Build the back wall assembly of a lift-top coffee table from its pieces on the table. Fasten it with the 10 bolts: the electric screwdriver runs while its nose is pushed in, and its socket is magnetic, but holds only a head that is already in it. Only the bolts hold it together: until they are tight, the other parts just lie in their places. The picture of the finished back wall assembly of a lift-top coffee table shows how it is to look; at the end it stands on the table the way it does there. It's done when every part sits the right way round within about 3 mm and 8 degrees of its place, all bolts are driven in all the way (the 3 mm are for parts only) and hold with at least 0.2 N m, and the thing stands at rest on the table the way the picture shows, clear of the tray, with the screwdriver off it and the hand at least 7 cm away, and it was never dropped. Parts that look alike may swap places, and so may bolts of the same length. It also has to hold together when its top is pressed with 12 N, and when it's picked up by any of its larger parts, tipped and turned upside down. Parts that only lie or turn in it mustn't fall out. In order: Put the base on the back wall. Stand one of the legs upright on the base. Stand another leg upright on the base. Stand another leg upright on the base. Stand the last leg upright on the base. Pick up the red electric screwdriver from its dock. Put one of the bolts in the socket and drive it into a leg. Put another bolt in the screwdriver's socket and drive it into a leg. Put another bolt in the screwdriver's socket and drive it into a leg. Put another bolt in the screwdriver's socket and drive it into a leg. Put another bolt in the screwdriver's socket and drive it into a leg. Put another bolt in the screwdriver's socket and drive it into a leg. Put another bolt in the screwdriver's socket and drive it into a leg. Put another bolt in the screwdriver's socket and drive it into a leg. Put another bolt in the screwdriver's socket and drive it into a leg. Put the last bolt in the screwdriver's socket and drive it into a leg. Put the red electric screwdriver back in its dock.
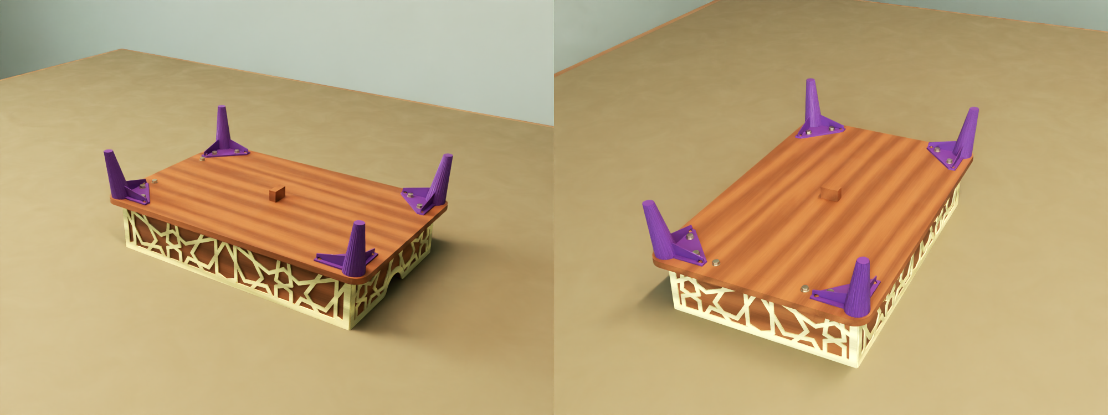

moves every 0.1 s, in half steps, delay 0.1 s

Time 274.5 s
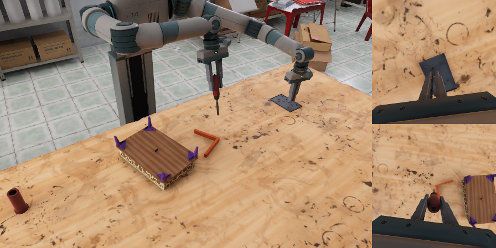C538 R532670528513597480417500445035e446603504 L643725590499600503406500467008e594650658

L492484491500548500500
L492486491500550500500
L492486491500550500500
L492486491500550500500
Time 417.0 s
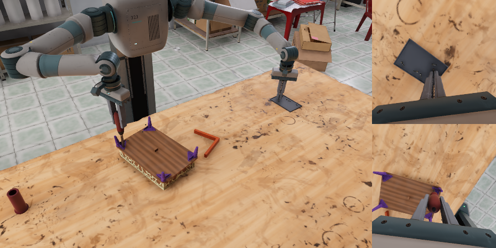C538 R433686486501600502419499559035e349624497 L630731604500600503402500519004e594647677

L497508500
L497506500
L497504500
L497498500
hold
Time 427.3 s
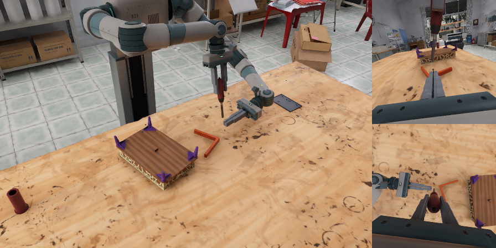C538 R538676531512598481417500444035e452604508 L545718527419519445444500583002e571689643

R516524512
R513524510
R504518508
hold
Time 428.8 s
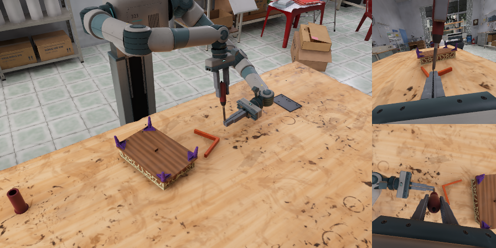C538 R541682533512598481417499444035e456608510 L545718527419519445444500583002e571689643

hold
R497494500
hold
hold
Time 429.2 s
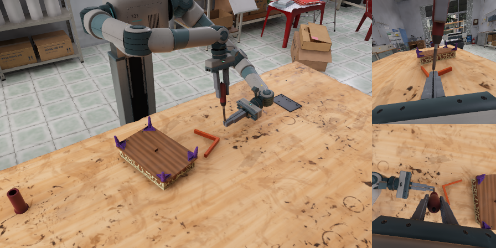C538 R541683533512597481417500444035e456608510 L545718527419519445444500583002e571689643

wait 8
R497498500
hold
R498498499
R498500499
R501498496502500501500
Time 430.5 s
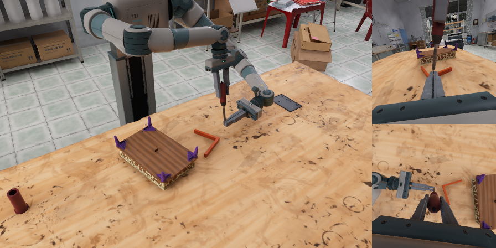C538 R541682533512598481417500444035e456608510 L545718527419519445444500583002e571689643

R502498494508500503500
R507496488514500508500
R512494479522502514500
R516494472527502518500
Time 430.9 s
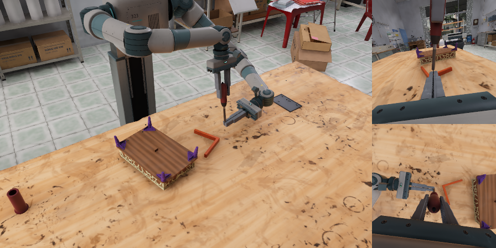C538 R542682532509598485417500444035e456609510 L545718527419519445444500583002e571689643

R517494468530502520500
R514496475525512514500
R505496486517526508500
R501498496508542503500
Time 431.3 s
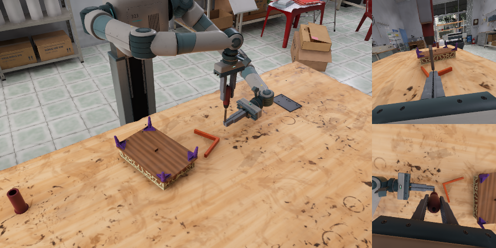C538 R545682527500600500415500447035e460612513 L545718527419519445444500583002e571689643

R497498500502550501500
R498498503502554501500
R498498503500554500500
R499498502500554500500
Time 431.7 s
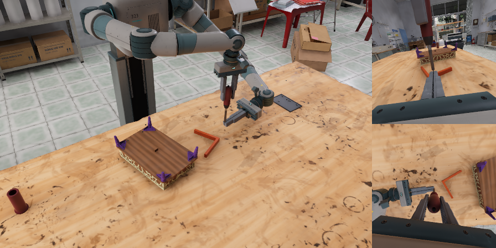C538 R545682527499600502405500470035e461612514 L545718527419519445444500583001e571689643

R497498500500554500500
R497496500501556498500
R497496500501556498500
R497496500501556498500
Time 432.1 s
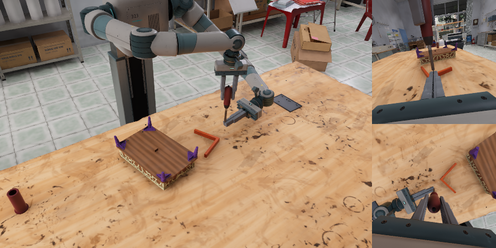C538 R545682527500600502400500498035e461612514 L545718527419519445444500583001e571689643

R497496500500556500500
R497496500500556500500
R496496502500554500500
R496496502500554500500
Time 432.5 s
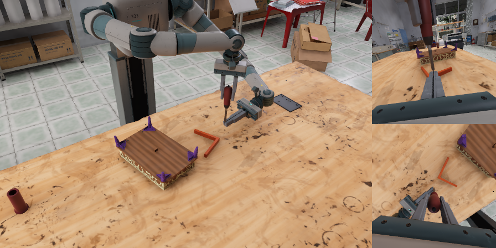C538 R545682527500600502404500527035e461611514 L545718527419519445444500583002e571689643

R497496500501554498500
R497498500501556498500
R497498500501554498500
R497496500500544500500
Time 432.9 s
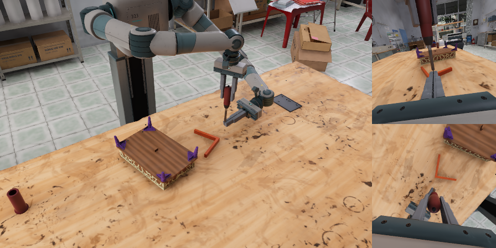C538 R545682527501600502416500554035e460611513 L545718527419519445444500583002e571689643

hold
hold
hold
hold
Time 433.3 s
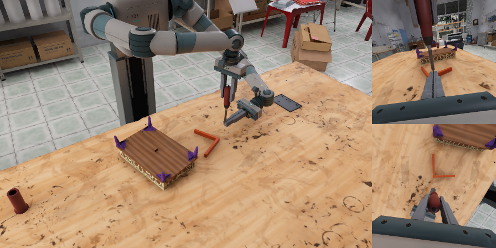C538 R545682527501600501425500566035e460611513 L545718527419519445444500583001e571689643

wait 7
R496494502
hold
hold
hold
R497494500
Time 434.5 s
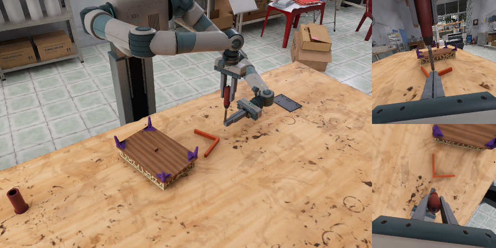C538 R545682527501600501425500566035e460611513 L545718527419519445444500583001e571689643

hold
hold
hold
L497498500500500500515
L497498500500500500506
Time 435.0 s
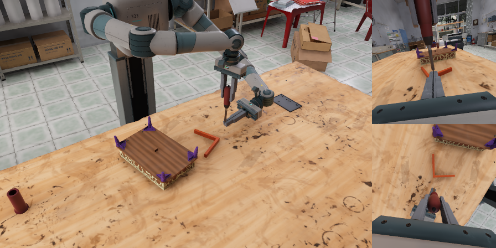C538 R545682527501600501425500566035e460611513 L545718527419519445444500583004e571689643

hold
hold
R496494502
R496486502
R496478502
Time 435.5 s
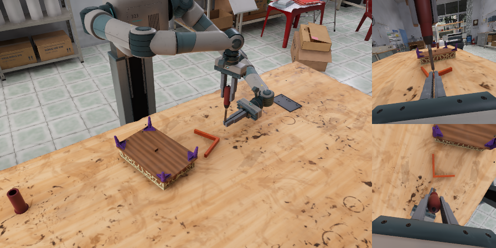C538 R545682527501600501425500566035e460610513 L545718527419519445444500583005e571689643

R497472500
R497470500 L498498503
R497470500 L504498505
R497472500 L510500510
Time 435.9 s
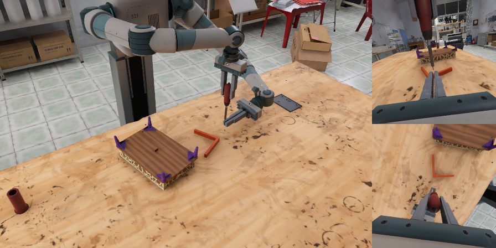C538 R545678527501600501425500566035e460609513 L545718527419519445444500583005e571689643

R496478502 L519498515
L521496516
L515496514
L508496509
